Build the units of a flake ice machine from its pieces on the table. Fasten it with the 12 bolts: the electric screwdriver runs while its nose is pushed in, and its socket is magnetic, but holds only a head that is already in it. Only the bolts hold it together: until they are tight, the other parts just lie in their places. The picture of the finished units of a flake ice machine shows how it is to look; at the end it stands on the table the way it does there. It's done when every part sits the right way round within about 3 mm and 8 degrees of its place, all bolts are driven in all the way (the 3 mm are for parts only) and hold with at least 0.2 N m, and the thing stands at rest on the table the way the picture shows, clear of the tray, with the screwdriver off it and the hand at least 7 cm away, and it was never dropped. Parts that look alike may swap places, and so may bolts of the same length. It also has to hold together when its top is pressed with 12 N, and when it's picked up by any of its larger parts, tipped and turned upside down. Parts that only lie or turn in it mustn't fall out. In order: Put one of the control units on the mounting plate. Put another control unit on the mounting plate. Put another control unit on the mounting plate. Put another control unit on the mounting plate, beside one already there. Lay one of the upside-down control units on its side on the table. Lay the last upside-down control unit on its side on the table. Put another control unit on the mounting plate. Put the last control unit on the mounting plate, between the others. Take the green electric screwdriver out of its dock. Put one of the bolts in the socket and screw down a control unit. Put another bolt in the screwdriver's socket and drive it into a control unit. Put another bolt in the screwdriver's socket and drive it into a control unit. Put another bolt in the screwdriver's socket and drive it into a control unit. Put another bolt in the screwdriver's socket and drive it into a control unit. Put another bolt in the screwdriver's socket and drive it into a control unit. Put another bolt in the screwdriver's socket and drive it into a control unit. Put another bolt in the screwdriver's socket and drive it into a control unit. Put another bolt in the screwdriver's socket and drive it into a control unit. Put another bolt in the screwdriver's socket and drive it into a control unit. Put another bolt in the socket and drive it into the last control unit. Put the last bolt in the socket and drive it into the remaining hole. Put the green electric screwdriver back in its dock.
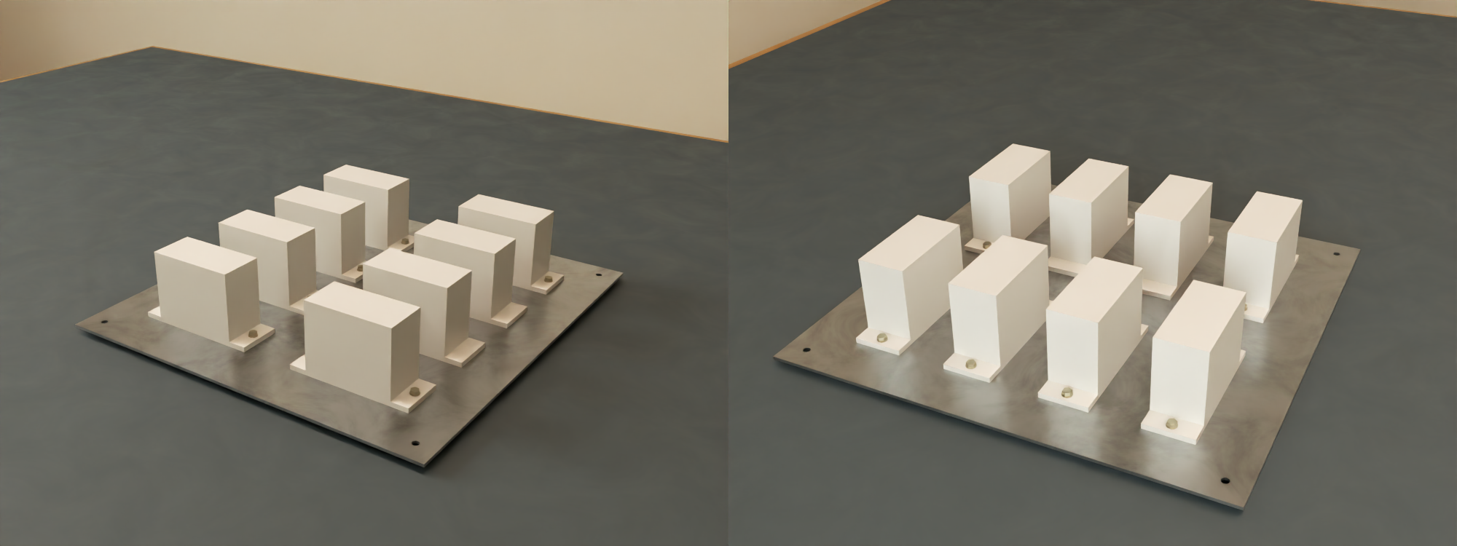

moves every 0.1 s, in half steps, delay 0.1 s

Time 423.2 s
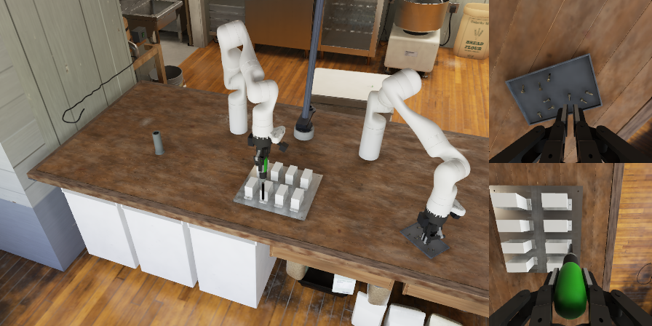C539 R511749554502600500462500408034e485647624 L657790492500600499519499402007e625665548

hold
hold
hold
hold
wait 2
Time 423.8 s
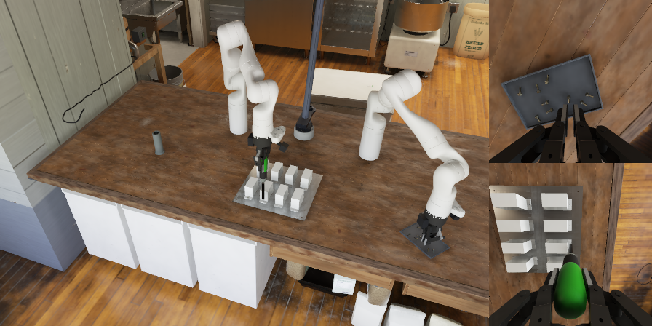C539 R511749554502600500462500408034e485647624 L657790493500600499519499402007e625665548

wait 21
R499502502
R501506503
R500508504
R499506502
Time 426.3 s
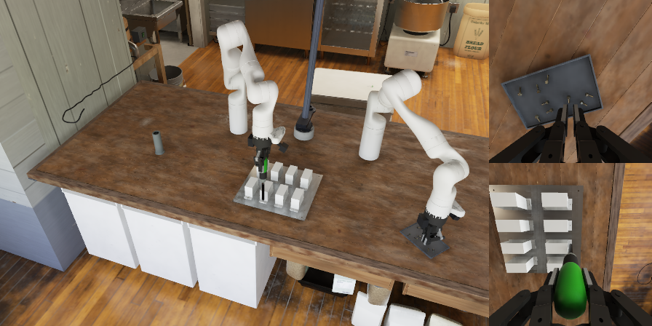C539 R511751555502600500462500408034e485647624 L657790493500600499519499402007e625665548

R499506502
R500504500
R500504500
R498502499
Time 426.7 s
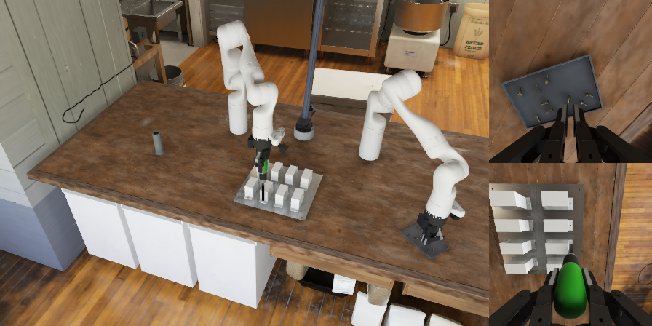C539 R511752555502600500462500408034e485647624 L657790493500600499519499402007e625665548

hold
R499500497
R501500498
R501502498
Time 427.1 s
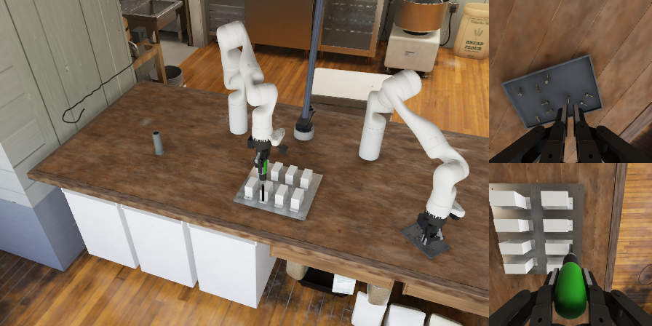C539 R511752555502600500462501408034e485648623 L657790493500600499519499402007e625665548

R503502499
R503502499500500500500
R502502501
R501502503
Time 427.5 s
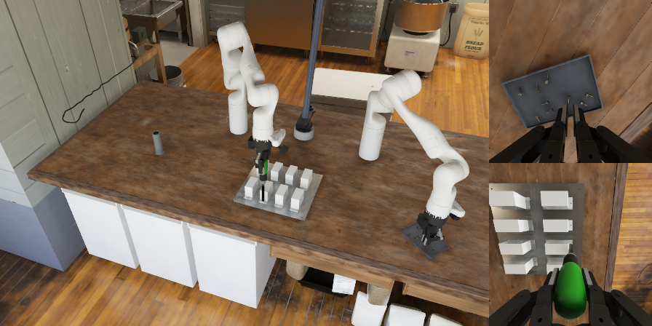C539 R511752555501600501462501408034e486648623 L657790493500600499519499402007e625665548

R500502504
R498502504
R496502503
R496500500
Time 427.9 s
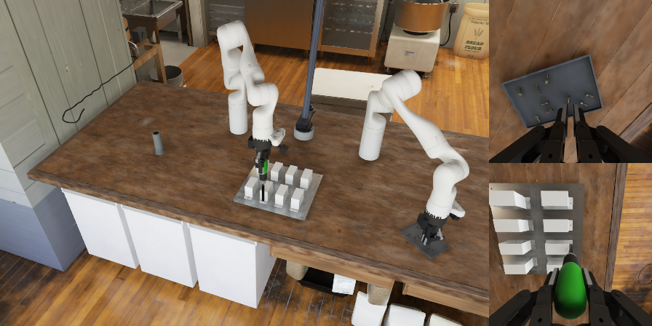C539 R511752555502600500462500407034e485647624 L657790493500600499519499402007e625665548

R497500496
hold
R502500496
R504500497
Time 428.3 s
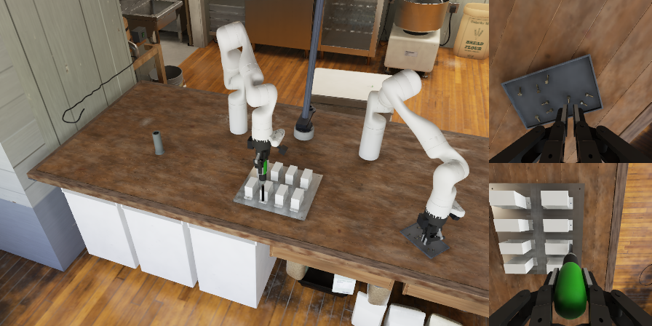C539 R511753555502600501462501408034e485648623 L657790493500600499519499402007e625665548

R505500498
R504500500
R503500504
R502500505
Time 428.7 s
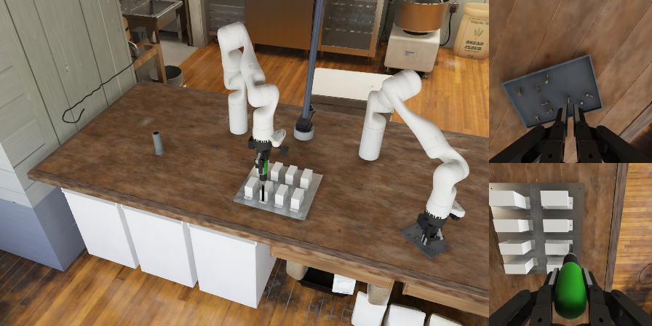C539 R511753555501600500462501408034e486648623 L657790493500600499519499402007e625665548

R498500504
R496500503
R496500500
R496500498
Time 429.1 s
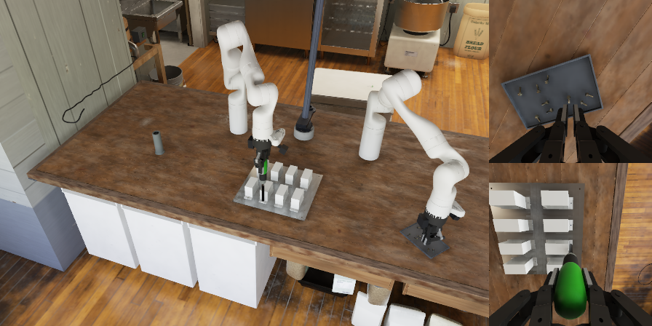C539 R511753555502600500462500407034e485647624 L657790493500600499519499402007e625665548

R499500497
R501500498
hold
hold
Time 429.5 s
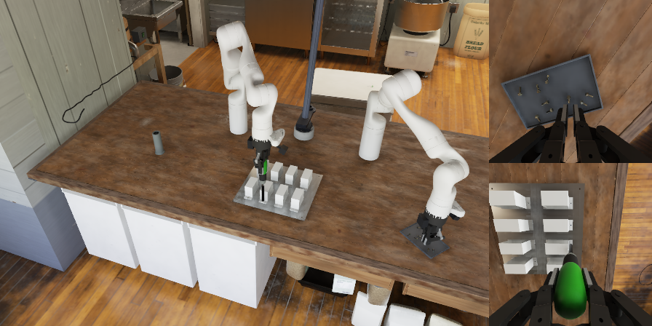C539 R511753555502600500462501408034e485648623 L657790493500600499519499402007e625665548

hold
hold
hold
hold
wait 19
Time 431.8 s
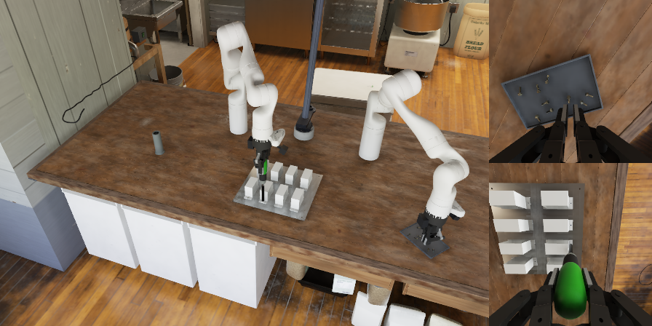C539 R511753555502600500462501408034e485648623 L657790493500600499519499402007e625665548

hold
hold
R500504500
R500506500
R500508500
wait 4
R500508500
R500510500
hold
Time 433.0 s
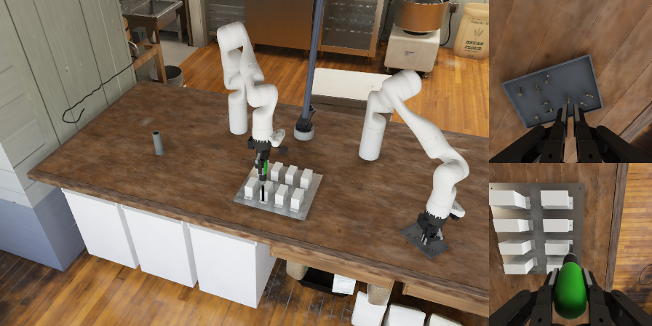C539 R511753555502600501462501408034e485648623 L657790493500600499519499402007e625665548

R500510500
hold
R500512500
hold
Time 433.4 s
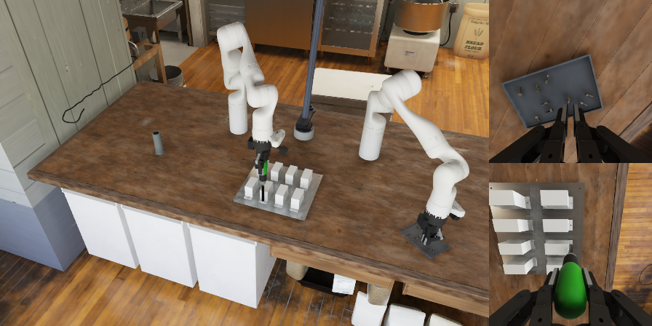C539 R511753555502600501462501408034e485648623 L657790493500600499519499402007e625665548

hold
hold
R500512500
hold
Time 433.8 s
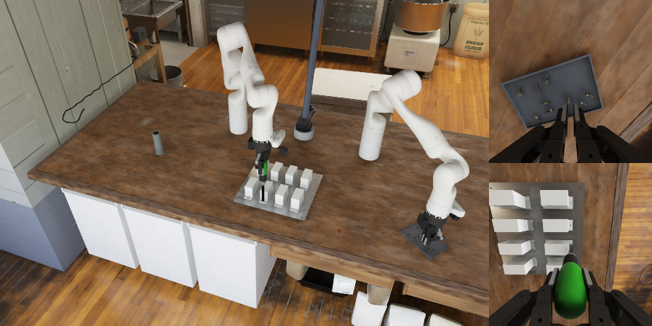C539 R511754555502600501462501408034e485648623 L657790493500600499519499402007e625665548

hold
hold
hold
R500512500
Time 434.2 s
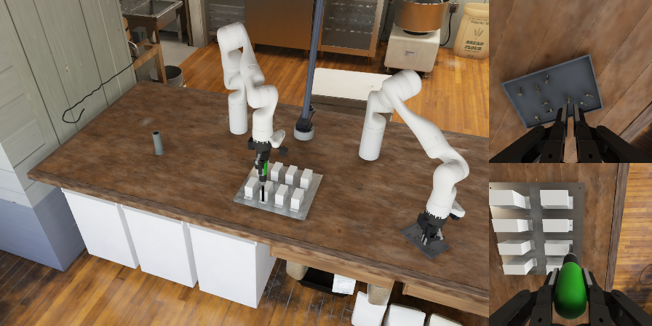C539 R511754555502600501462501408034e485649622 L657790493500600499519499402007e625665548

hold
hold
hold
R500512500
